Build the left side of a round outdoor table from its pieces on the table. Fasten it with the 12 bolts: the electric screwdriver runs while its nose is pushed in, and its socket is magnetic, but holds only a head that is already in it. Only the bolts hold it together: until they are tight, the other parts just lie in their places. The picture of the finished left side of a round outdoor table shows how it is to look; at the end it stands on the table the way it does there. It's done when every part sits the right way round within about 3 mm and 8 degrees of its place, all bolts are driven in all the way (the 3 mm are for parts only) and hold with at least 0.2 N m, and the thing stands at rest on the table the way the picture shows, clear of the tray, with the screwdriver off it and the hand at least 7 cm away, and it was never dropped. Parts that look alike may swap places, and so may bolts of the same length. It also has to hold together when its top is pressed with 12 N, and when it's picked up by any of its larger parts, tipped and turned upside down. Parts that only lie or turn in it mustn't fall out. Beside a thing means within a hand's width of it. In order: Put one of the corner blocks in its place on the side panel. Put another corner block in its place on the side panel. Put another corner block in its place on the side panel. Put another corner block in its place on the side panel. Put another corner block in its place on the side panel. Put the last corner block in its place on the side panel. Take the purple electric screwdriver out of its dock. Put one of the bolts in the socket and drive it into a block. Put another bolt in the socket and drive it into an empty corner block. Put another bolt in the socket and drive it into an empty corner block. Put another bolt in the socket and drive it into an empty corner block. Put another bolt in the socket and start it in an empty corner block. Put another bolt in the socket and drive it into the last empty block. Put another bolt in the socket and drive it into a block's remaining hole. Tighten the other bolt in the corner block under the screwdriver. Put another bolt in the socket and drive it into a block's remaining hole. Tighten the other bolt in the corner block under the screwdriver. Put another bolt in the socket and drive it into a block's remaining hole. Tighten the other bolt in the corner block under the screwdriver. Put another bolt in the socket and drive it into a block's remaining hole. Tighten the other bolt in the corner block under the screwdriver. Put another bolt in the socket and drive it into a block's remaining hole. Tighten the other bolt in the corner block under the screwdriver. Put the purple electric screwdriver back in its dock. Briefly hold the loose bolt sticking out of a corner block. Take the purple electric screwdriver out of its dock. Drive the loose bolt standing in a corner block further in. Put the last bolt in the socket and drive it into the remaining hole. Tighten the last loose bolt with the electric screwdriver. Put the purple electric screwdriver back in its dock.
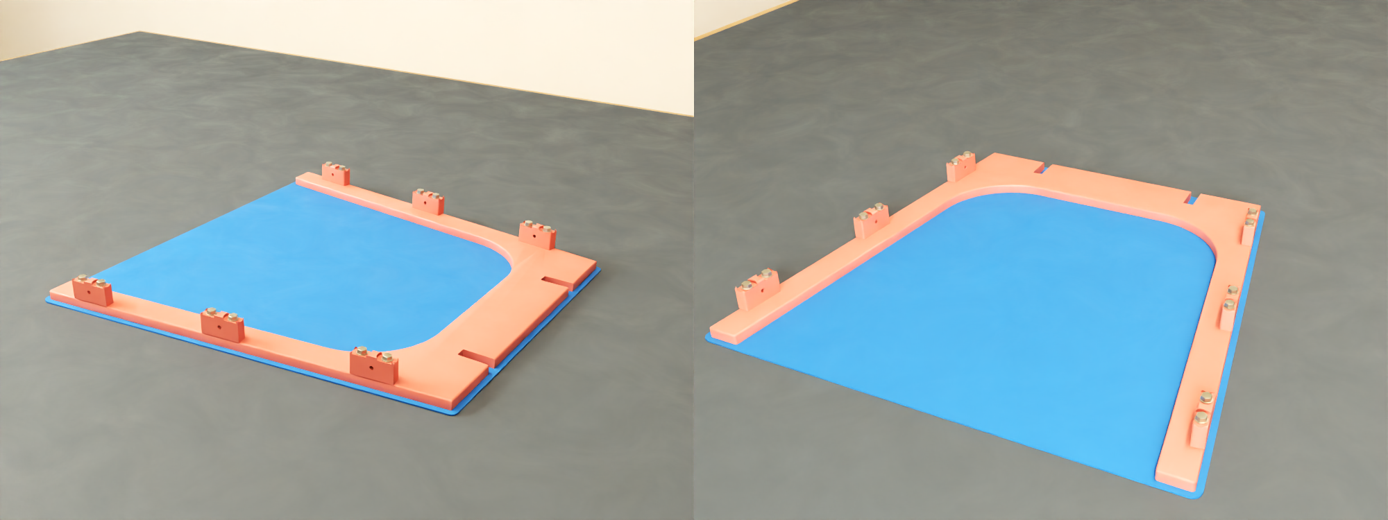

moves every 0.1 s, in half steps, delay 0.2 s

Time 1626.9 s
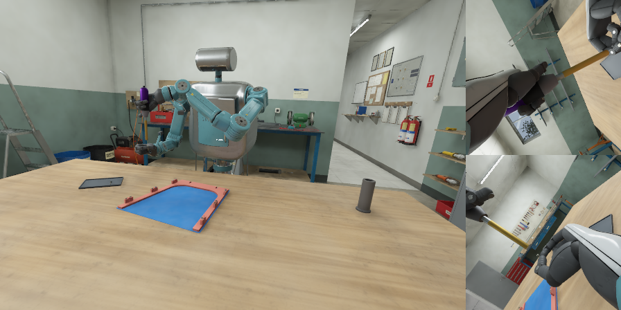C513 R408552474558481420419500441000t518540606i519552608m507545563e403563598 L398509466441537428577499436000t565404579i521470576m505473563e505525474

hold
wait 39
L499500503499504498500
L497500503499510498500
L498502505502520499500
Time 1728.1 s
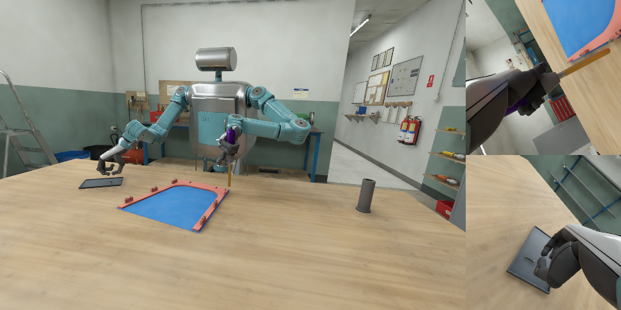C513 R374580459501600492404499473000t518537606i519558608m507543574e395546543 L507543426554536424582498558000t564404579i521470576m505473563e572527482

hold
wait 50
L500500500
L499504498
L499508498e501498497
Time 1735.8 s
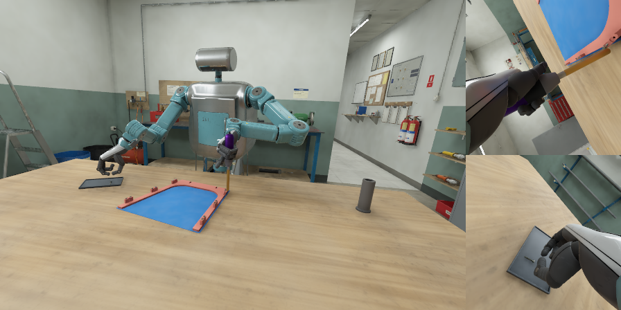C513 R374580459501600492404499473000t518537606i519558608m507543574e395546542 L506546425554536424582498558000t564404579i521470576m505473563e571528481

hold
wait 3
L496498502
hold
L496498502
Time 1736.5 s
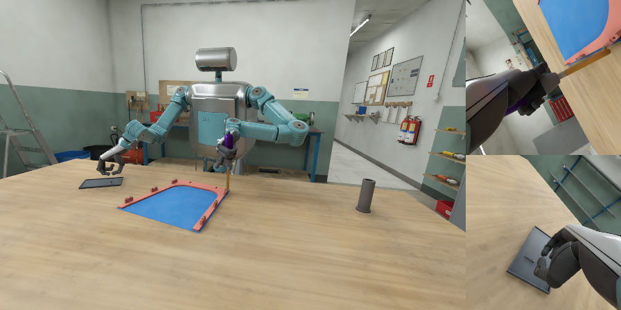C513 R374580459501600492404499473000t518537606i519558608m507543574e395546542 L505546425554536424582498557000t565404579i521470576m505473563e571529481

hold
L496500502
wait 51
L497498503
hold
hold
L495498502
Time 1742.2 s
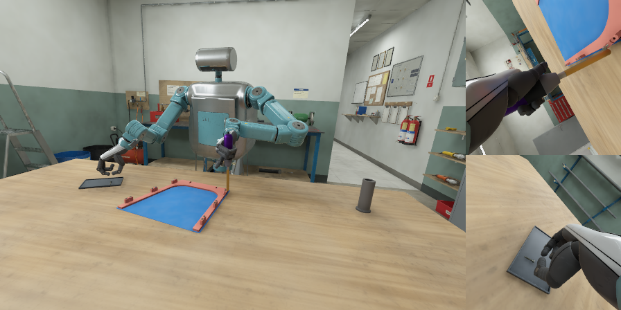C513 R374580459501600492404499473000t518537606i519558608m507543574e395546542 L505546426555535424582497557000t565404579i521470576m505473563e570529481

hold
L495498502
L495498502
hold
L495498502
hold
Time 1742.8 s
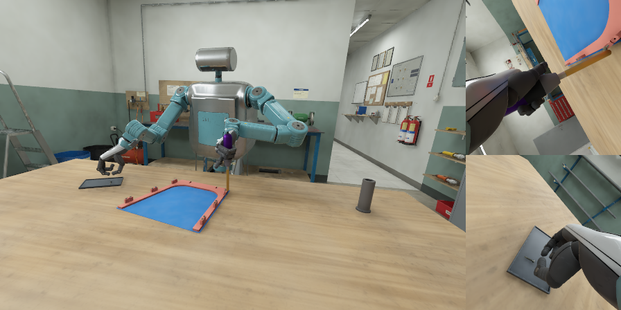C513 R374580459501600492404499473000t518537606i519558608m507543574e395546542 L504546426555535424582497557000t565404579i521471576m505473563e570529481

hold
hold
hold
hold
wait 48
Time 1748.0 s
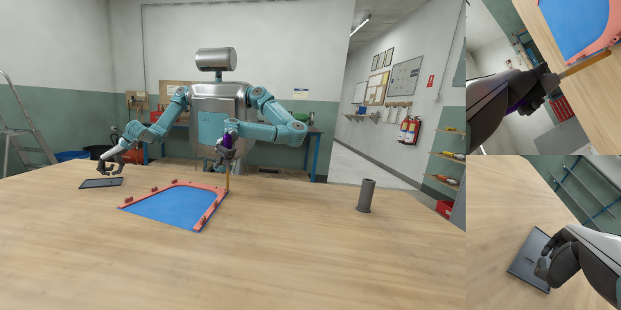C513 R374580459501600492404499473000t518537606i519558608m507543574e395546542 L504546426555535424582497557000t565404579i521471576m505473563e569529481

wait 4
L499498503
L503498501
L505498502
L509498500
L510498498
L507494497
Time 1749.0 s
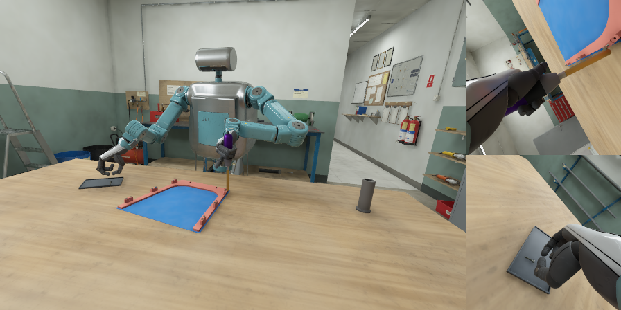C513 R374580459501600492404499473000t518537606i519558608m507543574e395546543 L505546426554535424582498557000t565404579i521471576m505473563e571528481

L506488499
L502482499
L500482500
L498484501
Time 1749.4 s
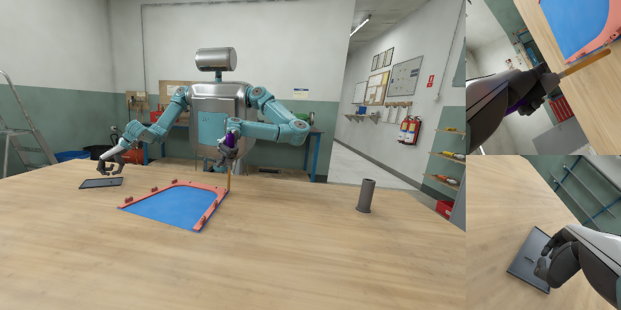C513 R374580459501600492404499473000t518537606i519558608m507543574e395546543 L507545425554536424582498558000t564404579i521470576m505473563e572527481

L498488501
L498492501
hold
hold
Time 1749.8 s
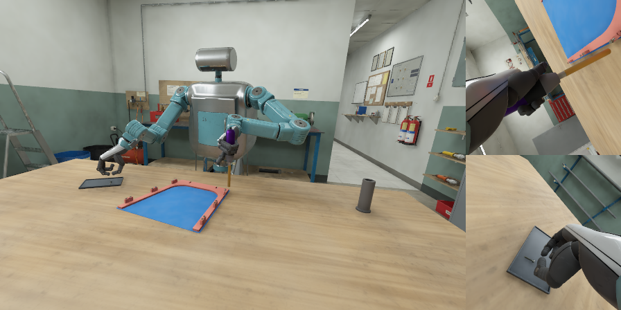C513 R374580459501600492404499473000t518537606i519558608m507543574e395546542 L506542425554536424582498558000t564404579i521470576m505473563e572527481

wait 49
L502500499501500502500
L504502498502500505500
L507502495504502509500
L510502493506502513500
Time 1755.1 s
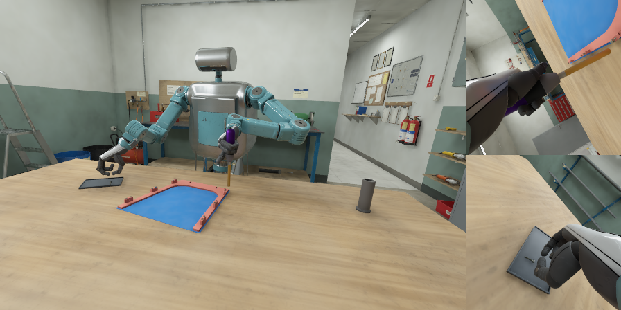C513 R374580459501600492404499473000t518537606i519558608m507543574e395546542 L507542425554537424582499558000t564404579i521470576m505473563e572526481

L513504494507504516500
L515504494508504518500
L516504491508504518500
L516504491508504518500
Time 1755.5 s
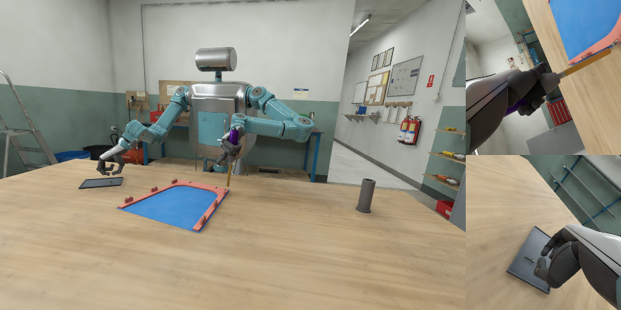C513 R374580459501600491404499473000t518537606i519558608m507543574e395546542 L509543424548546425583505556000t564404579i521471576m505473563e578523483

L514506492507504516500
L510506493506502513500
L505508498504502509500
L502508499
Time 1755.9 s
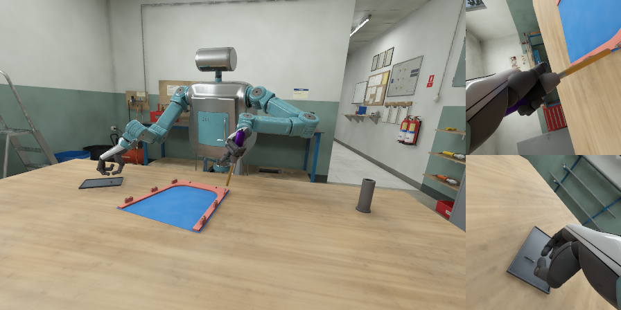C513 R374580459501600491404499473000t518537606i519558608m507543574e395546542 L512545422540554426583512554000t564404579i521471576m505473563e584519486

L501506502
L499506503e499496498
hold
L500502500
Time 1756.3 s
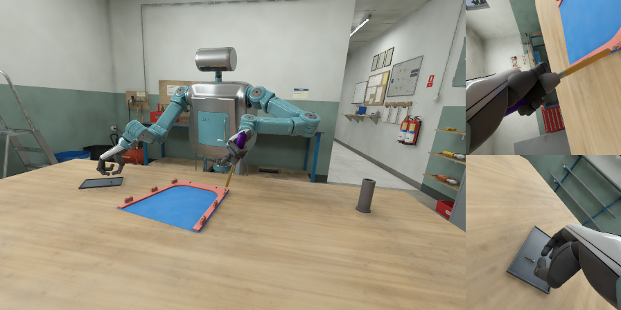C513 R374580459501600492404499473000t518537606i519558608m507543574e395546542 L512547422539556426583514554000t564404579i521471576m505473563e584519487

L500500500
hold
hold
hold
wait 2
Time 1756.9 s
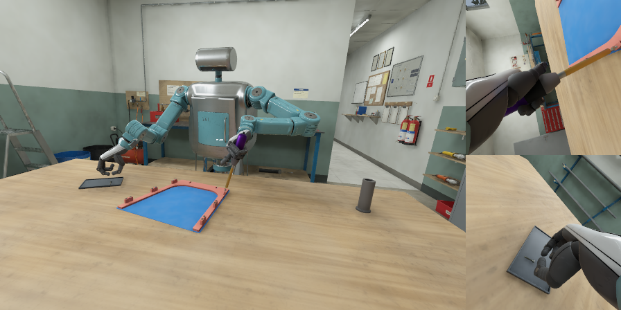C513 R374580459501600492404499473000t518537606i519558608m507543574e395546543 L512547422539555426583513554000t564404579i521471576m505473563e584518487

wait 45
L498502501
L497504499
L497506499
L498506501
L498504501
L498502501
